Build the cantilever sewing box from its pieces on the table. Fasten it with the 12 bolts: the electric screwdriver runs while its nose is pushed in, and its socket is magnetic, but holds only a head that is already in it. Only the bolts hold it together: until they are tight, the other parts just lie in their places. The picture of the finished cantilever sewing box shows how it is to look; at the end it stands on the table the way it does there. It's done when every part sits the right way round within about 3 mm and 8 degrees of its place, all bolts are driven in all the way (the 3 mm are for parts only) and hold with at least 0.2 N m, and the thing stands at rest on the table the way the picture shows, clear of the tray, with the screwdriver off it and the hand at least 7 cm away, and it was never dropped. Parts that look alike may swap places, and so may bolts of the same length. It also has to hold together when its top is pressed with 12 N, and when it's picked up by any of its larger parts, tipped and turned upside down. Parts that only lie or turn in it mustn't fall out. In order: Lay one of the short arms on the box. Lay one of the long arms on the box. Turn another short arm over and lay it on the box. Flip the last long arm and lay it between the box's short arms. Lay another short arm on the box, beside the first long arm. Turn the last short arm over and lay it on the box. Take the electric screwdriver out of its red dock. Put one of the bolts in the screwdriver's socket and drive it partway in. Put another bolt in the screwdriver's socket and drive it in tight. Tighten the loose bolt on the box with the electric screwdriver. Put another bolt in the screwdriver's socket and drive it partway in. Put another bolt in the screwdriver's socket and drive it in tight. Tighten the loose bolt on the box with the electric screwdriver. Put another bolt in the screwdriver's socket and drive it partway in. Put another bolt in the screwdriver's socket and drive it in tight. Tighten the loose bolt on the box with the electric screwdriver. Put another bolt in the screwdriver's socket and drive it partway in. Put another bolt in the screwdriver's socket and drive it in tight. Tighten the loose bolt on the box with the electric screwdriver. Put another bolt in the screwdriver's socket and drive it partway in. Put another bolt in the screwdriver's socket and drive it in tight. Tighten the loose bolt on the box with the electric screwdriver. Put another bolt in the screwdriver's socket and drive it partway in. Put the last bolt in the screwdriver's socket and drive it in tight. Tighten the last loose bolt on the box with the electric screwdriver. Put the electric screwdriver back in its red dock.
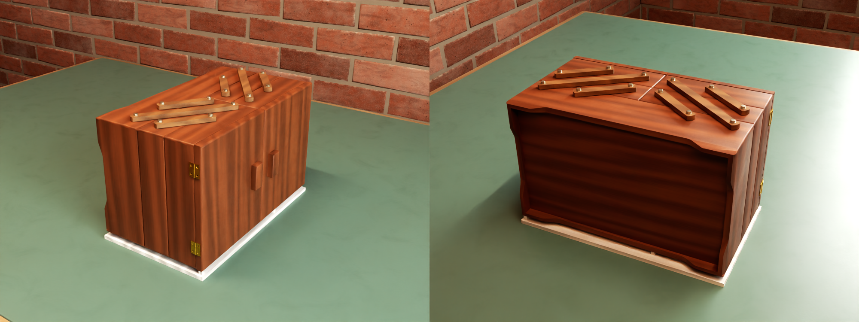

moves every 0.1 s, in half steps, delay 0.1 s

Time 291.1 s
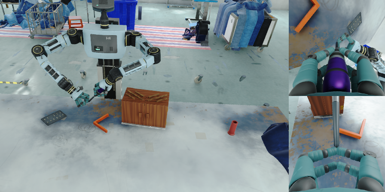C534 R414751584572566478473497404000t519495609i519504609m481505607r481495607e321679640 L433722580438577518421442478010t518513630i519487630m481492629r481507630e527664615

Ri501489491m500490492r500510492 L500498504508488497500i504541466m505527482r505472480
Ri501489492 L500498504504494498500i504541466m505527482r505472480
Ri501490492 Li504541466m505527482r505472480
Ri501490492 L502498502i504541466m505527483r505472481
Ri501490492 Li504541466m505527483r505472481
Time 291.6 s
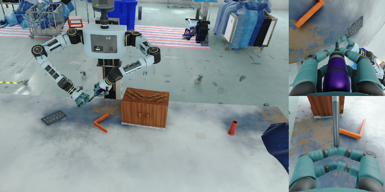C534 R414751584572566478473497404000t519495609i519504609m481505607r481495607e321679640 L433721580438577518422445470010t518513630i519487630m481492629r481507630e527663615

Ri501490492 Li504541465m505527482r505472480
Rt500507494i501490493m500491493r500509493 Li504541466m505527482r505472480
Rt500506495i501493495m500493495r500507495 Li504541466m505527482r505472481
Rt500505496i501495497m500495497r500505497 Li504541465m505527482r505472480
R500500502t500504497i501496498m500496498r500504498 Li504541465m505527482r505472480
R500502502t500503497i501497498m500497498r500503498 Li504541465m505527482r505472480
R498504502t500503498i501497499m500497498r500503498 Li504541465m505527482r505472480
R498506504i501498499 Li504541465m505527482r505472480
R496506504i501498499m500498498r500502498 Li504541465m505527482r505472480
R496506504i501498499r500502499 Li504541465m505527482r505472480
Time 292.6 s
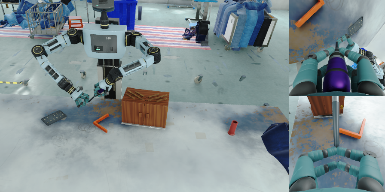C534 R413752584572566478473497404000t519495609i519505609m481506608r481494608e321680640 L433722580438577518422445470010t518513630i519487630m481492629r481507630e527663615

Rt500502498i501498499m500498499 Li504541465m505527482r505472480
Ri501498499 Li504541465m505527482r505472480
Rt500502499i501498499 Li504541465m505527482r505472480
Ri500497498 Li504541465m505527482r505472480
Li504541465m505527482r505472480
